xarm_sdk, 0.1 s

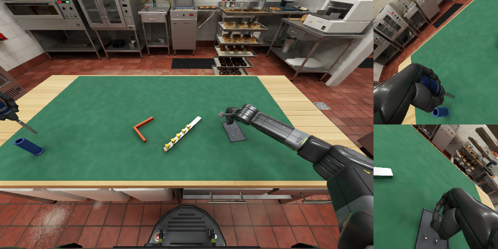R 606 -241 38, 11 -1 -99, 99 -2 11, 0, tips 18 41 105, 19 54 107, 7 45 65, -10 42 59, -21 41 53. L 424 645 282, 0 0 -100, -100 0 0, 25, tips 16 -26 124, 24 -66 125, 5 -66 125, -10 -43 56, -22 -41 51. Base. Head 0 46. Camera 103 3 593, 65 0 -76, 0 -100 0
right.set_servo_cartesian([605.7, -241.3, 38.4, 173.5, 0.2, 88.9])
right.set_gripper_position(0)
right.move_thumb(18.2, 40.8, 105.3)
right.move_index(18.9, 54.2, 106.9)
right.move_middle(6.8, 44.7, 65.4)
right.move_ring(-10.3, 41.8, 58.8)
right.move_little(-21.2, 40.6, 53.0)
left.set_servo_cartesian([424.5, 645.2, 282.1, 179.8, -0.1, -90.1])
left.set_gripper_position(222)
left.move_thumb(15.5, -26.0, 123.8)
left.move_index(23.8, -66.0, 125.2)
left.move_middle(5.0, -66.1, 125.1)
left.move_ring(-10.3, -42.9, 56.0)
left.move_little(-21.7, -41.4, 51.1)
base.move(0.0, 0.0, 0.0)
head.move(0.0, 45.7)

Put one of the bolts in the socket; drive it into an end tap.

right.set_servo_cartesian([605.7, -241.5, 38.3, 173.5, 0.2, 88.9])
right.move_thumb(18.3, 42.0, 105.0)
right.move_index(19.6, 51.6, 105.3)
right.move_middle(6.8, 44.4, 65.2)
right.move_ring(-10.3, 41.9, 58.9)
right.move_little(-21.2, 41.1, 52.4)
left.set_servo_cartesian([430.6, 623.7, 284.9, 179.8, -0.2, -91.9])
left.set_gripper_position(91)
left.move_thumb(18.7, -58.6, 110.9)
left.move_index(21.4, -49.8, 119.4)
left.move_middle(5.2, -50.3, 118.1)
left.move_ring(-10.5, -43.2, 55.8)
left.move_little(-21.3, -41.4, 51.1)
